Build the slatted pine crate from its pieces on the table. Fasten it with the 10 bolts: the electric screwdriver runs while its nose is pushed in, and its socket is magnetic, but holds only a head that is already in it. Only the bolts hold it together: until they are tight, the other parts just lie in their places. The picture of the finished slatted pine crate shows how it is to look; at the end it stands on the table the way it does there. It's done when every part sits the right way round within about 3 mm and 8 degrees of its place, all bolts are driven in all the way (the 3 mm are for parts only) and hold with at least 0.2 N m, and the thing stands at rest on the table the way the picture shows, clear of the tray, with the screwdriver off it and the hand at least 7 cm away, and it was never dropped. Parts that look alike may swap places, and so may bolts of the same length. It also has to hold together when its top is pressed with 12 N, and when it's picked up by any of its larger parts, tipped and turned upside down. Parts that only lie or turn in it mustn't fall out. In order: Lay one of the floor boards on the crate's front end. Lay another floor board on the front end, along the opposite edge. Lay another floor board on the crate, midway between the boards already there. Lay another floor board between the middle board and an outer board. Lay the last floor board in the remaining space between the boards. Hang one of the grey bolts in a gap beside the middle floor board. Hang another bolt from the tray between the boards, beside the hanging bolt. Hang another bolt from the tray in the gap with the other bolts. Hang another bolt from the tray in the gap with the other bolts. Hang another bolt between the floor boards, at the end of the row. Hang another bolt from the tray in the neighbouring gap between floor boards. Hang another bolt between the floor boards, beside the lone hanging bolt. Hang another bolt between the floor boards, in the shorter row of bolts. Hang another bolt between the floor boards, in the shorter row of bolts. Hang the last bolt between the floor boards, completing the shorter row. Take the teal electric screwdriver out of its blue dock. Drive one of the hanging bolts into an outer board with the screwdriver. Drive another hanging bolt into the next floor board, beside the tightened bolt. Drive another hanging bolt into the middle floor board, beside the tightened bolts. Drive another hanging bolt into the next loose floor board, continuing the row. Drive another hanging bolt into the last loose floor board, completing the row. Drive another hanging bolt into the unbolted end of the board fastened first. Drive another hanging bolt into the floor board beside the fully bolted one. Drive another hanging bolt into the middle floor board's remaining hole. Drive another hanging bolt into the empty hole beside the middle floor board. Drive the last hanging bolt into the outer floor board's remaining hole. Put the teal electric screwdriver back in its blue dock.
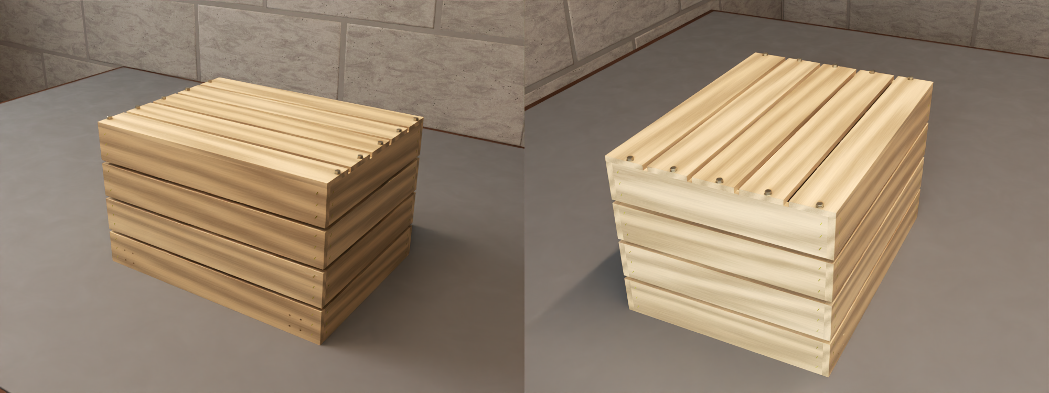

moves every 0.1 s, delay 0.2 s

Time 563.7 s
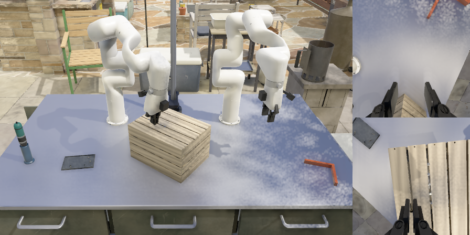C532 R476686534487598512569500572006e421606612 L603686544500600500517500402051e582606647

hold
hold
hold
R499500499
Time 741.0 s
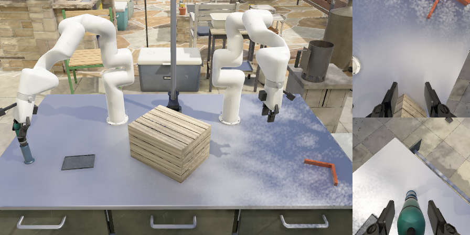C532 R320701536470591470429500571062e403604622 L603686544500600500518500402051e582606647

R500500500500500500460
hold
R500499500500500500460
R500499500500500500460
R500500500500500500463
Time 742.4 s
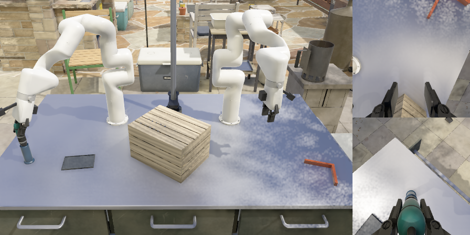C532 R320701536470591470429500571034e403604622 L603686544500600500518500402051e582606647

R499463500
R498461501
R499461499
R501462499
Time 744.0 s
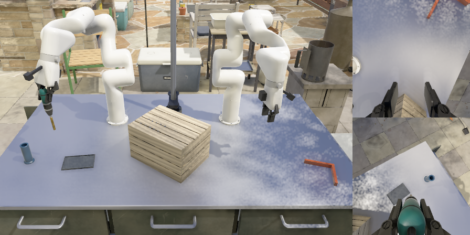C532 R361658538480592467412498548034e397613661 L603686544500600500518500402051e582606647

R557485500501489499500
R559485501500489499500
R556486502500489499500
R553488503500489499500
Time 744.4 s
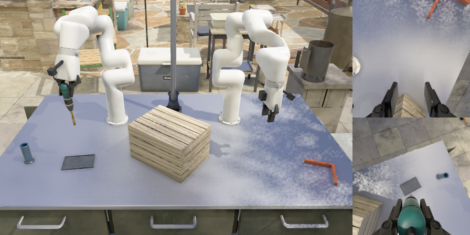C532 R385652538487593466406499533034e395615664 L603686544500600500518500402051e582606647

R554488503500489499500
R552488504500490500500
R554490504500489500500
R553491504499489499500
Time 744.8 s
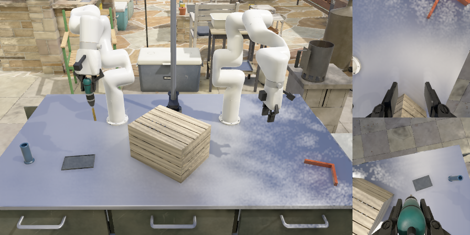C532 R409647539493593464402500518034e393615663 L603686544500600500518500402051e582606647

R553491503499489499500
R553492501499490499500
R555493500499490500500
R555494500499490500500
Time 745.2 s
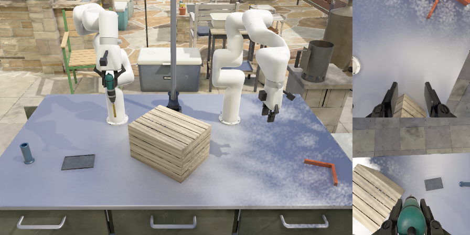C532 R432643540500593463400501502034e392613658 L603686544500600500518500402051e582606647

R555494501498489499500
R555496502498489499500
R553497503498490500500
R555502503498490500500
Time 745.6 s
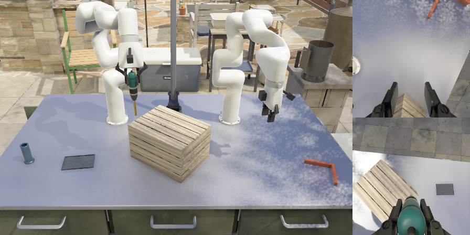C532 R457641540506592462401501486034e396609650 L603686544500600500518500402051e582606647

R550507502498490499500
R539514500498491499500
R526518500498493500500
R511515500
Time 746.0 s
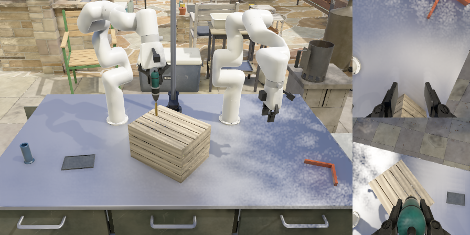C532 R479642541512591461404500472034e401606642 L603686544500600500518500402051e582606647

R502509500
hold
hold
hold
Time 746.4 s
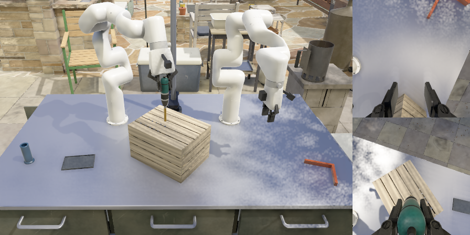C532 R487648541514591460406499466034e403605640 L603686544500600500518500402051e582606647

hold
R500499500
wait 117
R499500499500500499500
R497504496502500498500
R494508492505500496500
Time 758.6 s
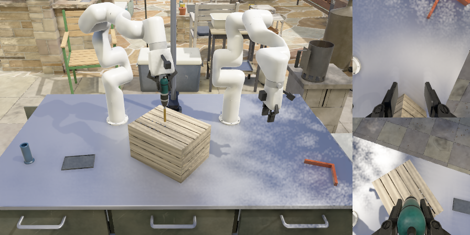C532 R486648541514591460406500466034e403605641 L603686544500600500518500402051e582606647

R492510491506500496500
R492509492505500496500
R496506495504500497500
R498505498
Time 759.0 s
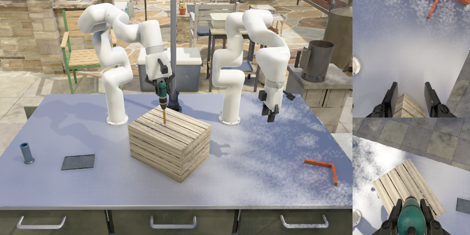C532 R484652538518592465406506466034e403605639 L603686544500600500518500402051e582606647

R500502500
R500502500
R500502500
R500502500
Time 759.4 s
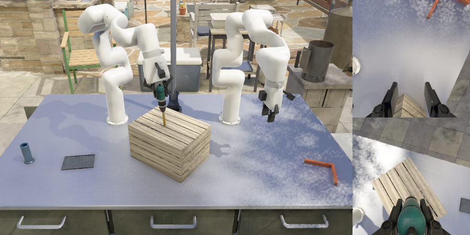C532 R483654537521593469406510466034e403605638 L603686544500600500518500402051e582606647

hold
hold
hold
hold
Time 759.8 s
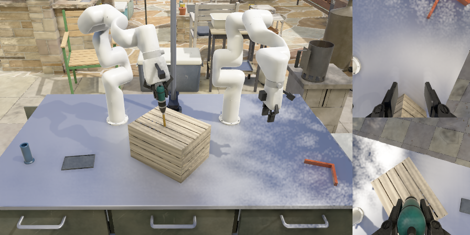C532 R483655537521593468406510466034e403605638 L603686544500600500518500402051e582606647

hold
hold
hold
hold
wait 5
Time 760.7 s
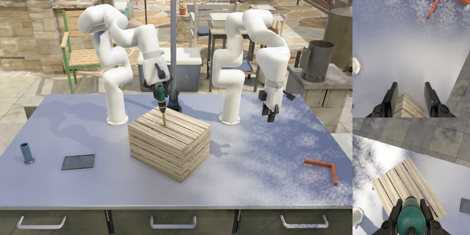C532 R483655537521593468406510466034e403605638 L603686544500600500518500402051e582606647

hold
hold
hold
hold
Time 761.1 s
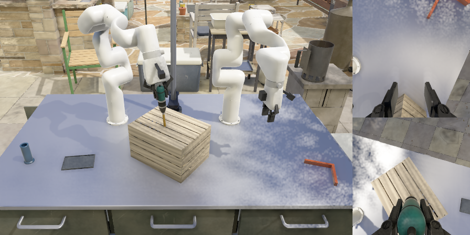C532 R483655537521593468406510466034e403605638 L603686544500600500518500402051e582606647

hold
hold
hold
hold
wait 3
